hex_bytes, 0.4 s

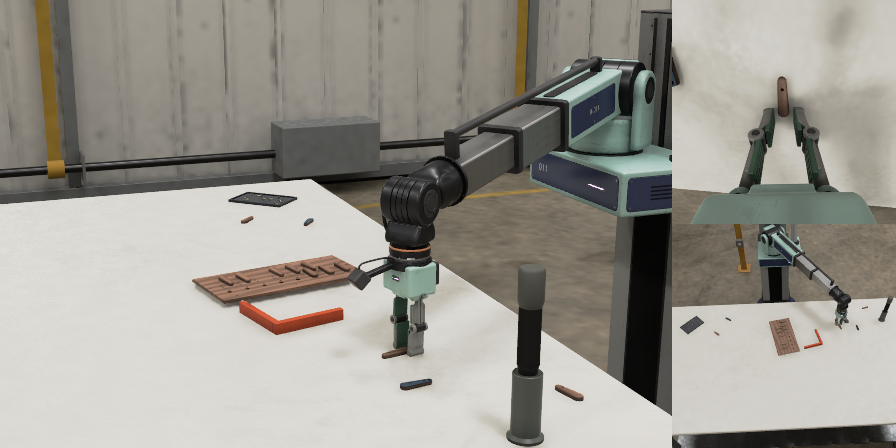R 108 586 1486, 0 100 0, -54 0 84, 24. Base. Camera 601, 0 26 97, 100 1 0

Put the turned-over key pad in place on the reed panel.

8A5806801800800800BF6800800800
